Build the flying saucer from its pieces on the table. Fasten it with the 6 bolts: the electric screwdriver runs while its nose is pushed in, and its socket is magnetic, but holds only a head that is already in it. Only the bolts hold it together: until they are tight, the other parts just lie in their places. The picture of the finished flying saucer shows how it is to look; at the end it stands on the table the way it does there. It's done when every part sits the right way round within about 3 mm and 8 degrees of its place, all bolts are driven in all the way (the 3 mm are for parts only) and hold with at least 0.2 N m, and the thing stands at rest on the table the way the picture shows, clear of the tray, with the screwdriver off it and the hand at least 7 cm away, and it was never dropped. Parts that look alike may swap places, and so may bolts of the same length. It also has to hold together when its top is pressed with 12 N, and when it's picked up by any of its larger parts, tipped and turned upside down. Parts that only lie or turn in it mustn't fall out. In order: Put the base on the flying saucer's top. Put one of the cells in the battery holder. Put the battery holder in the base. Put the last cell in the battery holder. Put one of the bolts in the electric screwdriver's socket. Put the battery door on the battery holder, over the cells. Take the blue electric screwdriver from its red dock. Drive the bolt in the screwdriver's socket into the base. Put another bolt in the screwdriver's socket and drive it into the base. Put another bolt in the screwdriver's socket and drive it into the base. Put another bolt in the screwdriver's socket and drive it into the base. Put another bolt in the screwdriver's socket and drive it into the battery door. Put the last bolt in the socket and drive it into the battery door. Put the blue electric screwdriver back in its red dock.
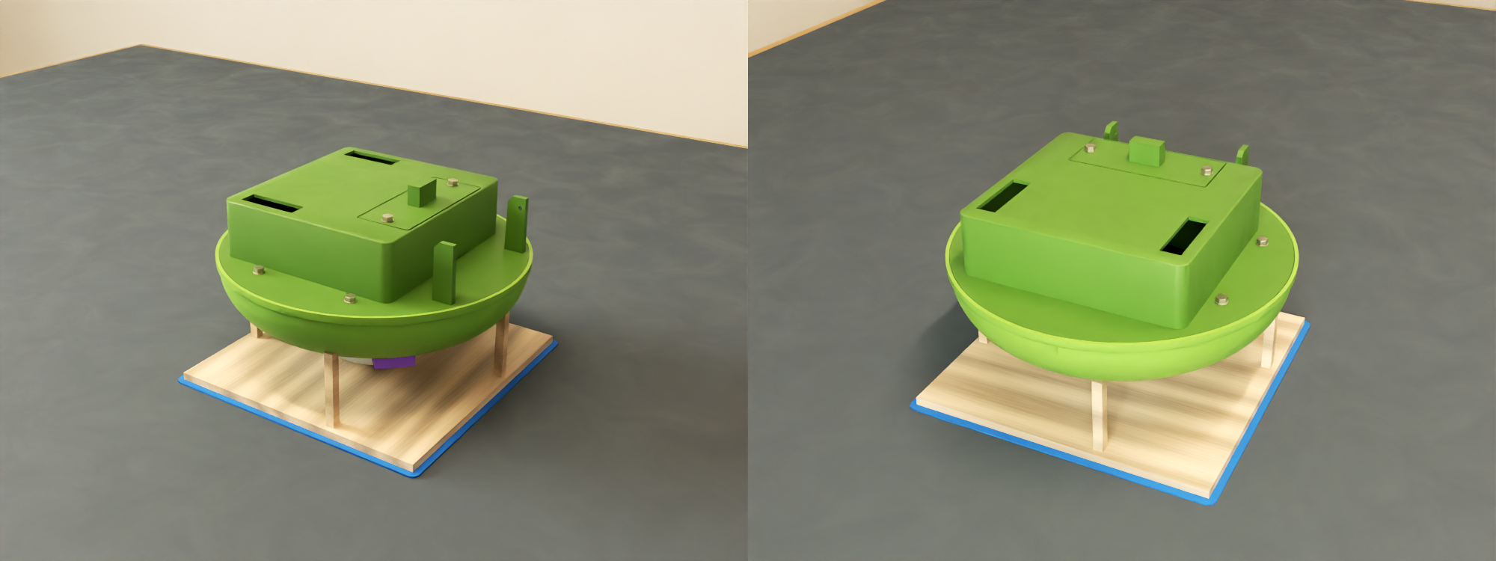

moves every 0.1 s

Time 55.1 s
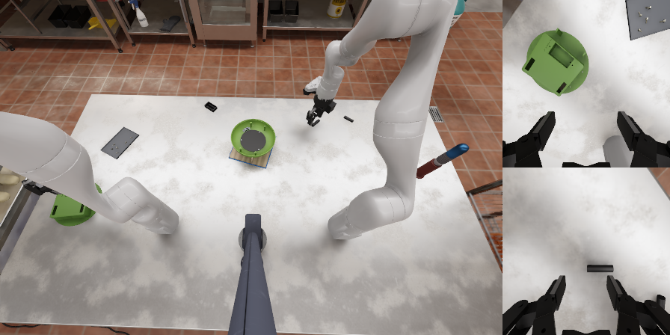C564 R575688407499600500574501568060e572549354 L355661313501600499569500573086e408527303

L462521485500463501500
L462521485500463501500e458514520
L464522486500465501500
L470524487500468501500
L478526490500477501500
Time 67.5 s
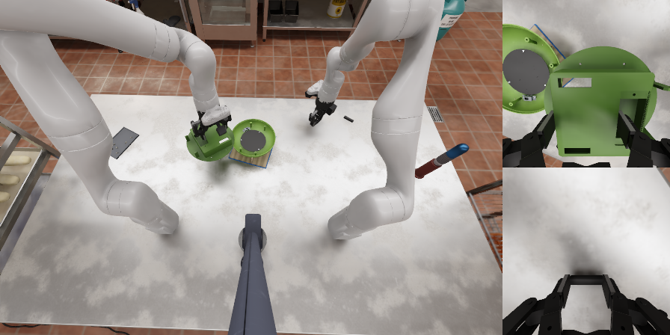C564 R579696412499600500574501568047e575555362 L470662368499600501413500450080e424531328

L533501514500527500500
L532500514500527500500
L532500513500527500500
L532499514500527500500
L530502514500526500500
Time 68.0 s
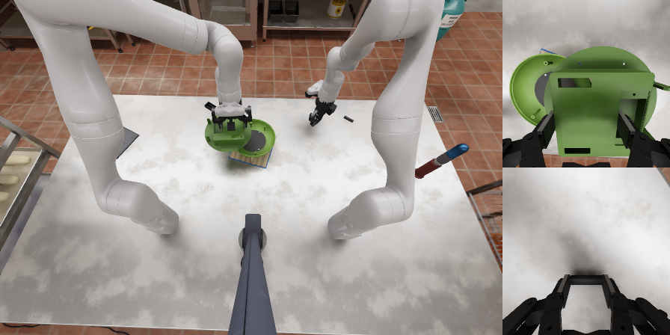C564 R579696412499600500574501568047e575555362 L487662375500600500400500498080e430539343

L527505514500524500500
L521511510500519500500
L514516506500513500500
L507519502500507500500
L503517501
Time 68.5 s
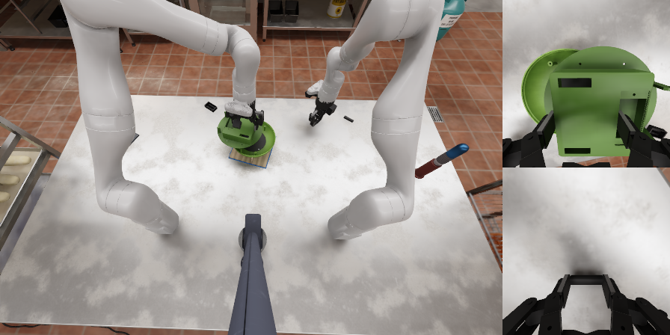C564 R579696412499600500574501568047e575555362 L497668380499600500404499529080e436547355

L501511500
hold
hold
hold
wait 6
L504500499
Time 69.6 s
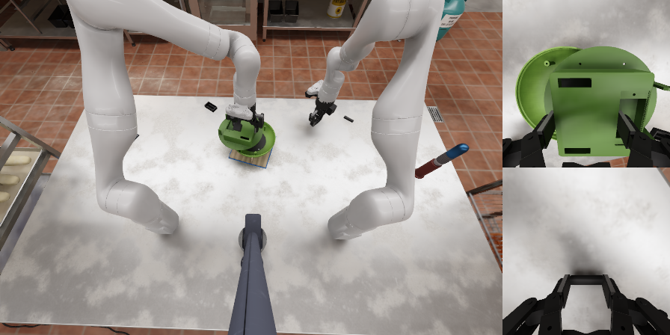C564 R579696412499600500574501568047e575555362 L497671380500600500404500529080e436548356

L509501497501501501500
L514502495501501502500
L517502495
L519502494501500502500
L520502494
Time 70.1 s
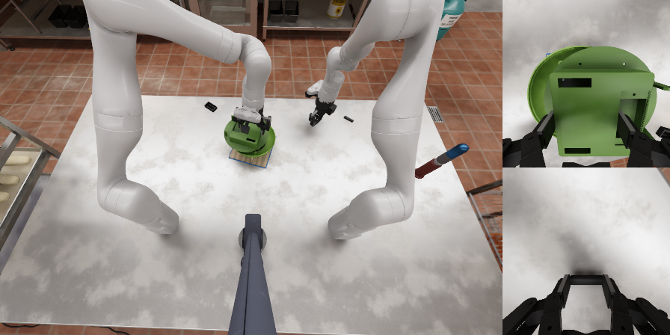C564 R579696412499600500574501568047e575555362 L505672378497600501404497529080e443550356

L517502495500500502500
L511503498500500501500
L506504498
L504504499
L502503500
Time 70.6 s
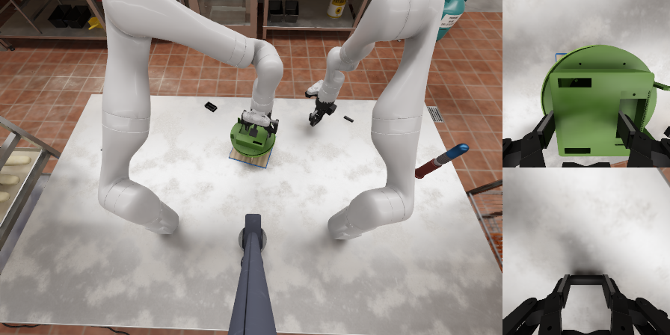C564 R579696412499600500574501568047e575555362 L510674376496600502405496530080e449552357

L501502500
L501501499
L502500499
L502500499500500499500
L501501499499500498500
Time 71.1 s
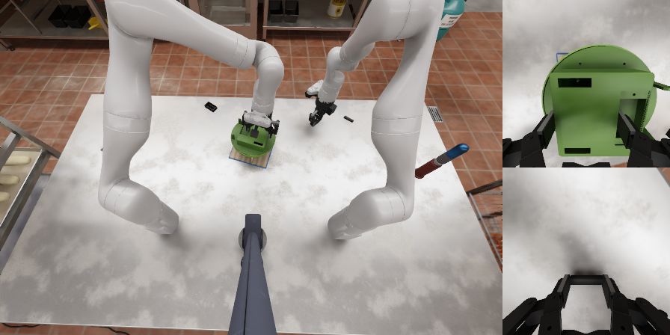C564 R579696412499600500574501568047e575555362 L511674376496600502404496529080e450552357

L500501500499501497500
L499502500499500497500
hold
L500501502
L500501501
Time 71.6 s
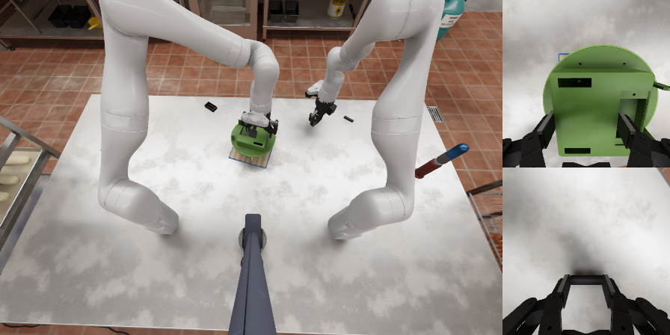C564 R579696412499600500574501568047e575555362 L511675376500600500404500529080e447552358

hold
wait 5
L500502501500500500514
hold
hold
L500500499
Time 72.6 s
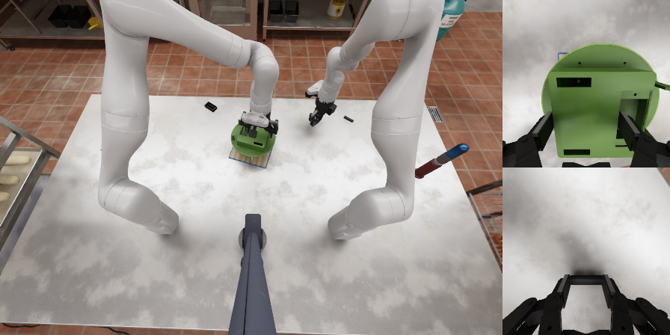C564 R579696412499600500574501568047e575555362 L511675376500600500404500529086e447553359

L500498499
L500494500
L500489501
L500482500
L500478498
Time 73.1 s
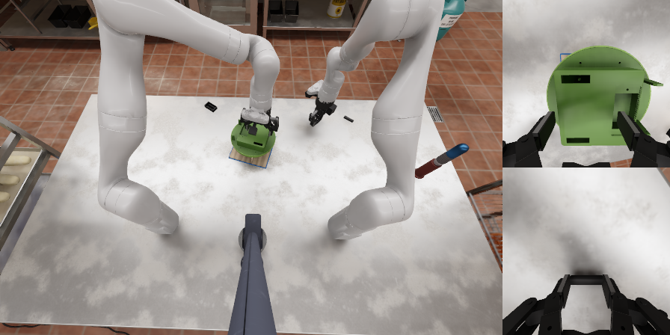C564 R579696412499600500574501568047e575555362 L511671376500600500404500529086e446551357

L501479499
L500483500
L500491500
hold
hold
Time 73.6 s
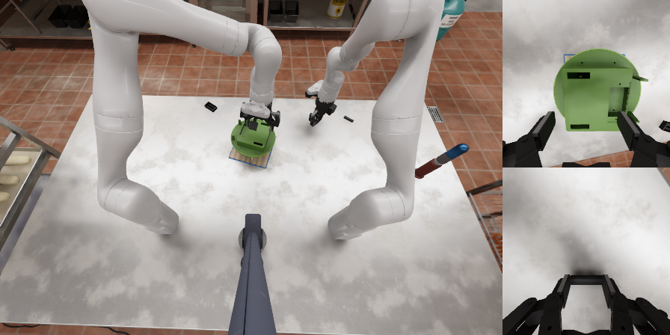C564 R579696412499600500574501568047e575555362 L511664376500600500404500529086e444548354

hold
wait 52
L499497500
L499492500
L497487503500499500460
L494484506500497500460
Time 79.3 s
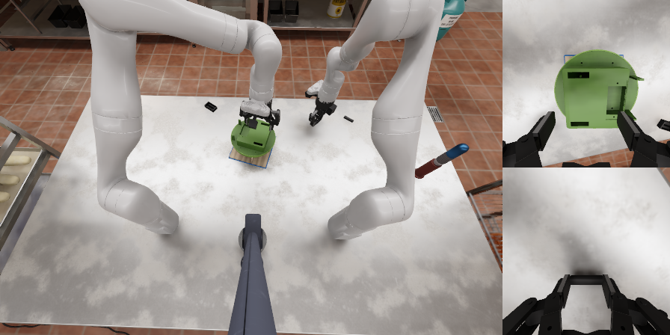C564 R579696412499600500574501568047e575555362 L510661376500600500404500529085e443547353

L487487513500493500460
L480495521500488500460
L472505528500483500462
L468512532500480500500
L466515533500480500500
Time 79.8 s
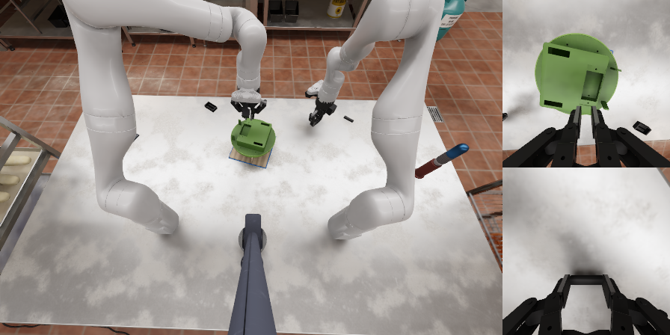C564 R579696412499600500574501568047e575555362 L499660388500600501400500505005e436546353

L465516533500480500500
L466515533500479499500
L466516534500479500500
L465516536501479500500
L465514535501480500500
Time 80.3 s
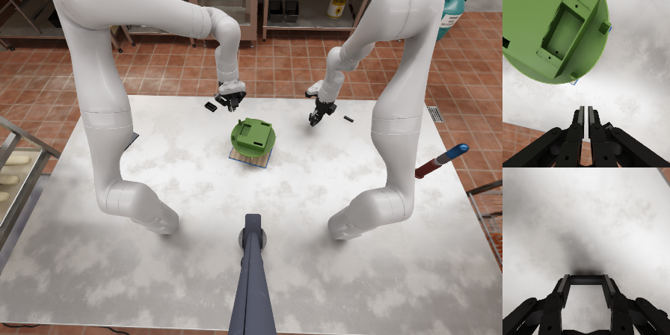C564 R579696412499600500574501568047e575555362 L480668405500600500405500468005e429550359

L465514535500480500500
L466515534500480500500
L466515534501479500500
L467515535501479500500
L468517534500480500500
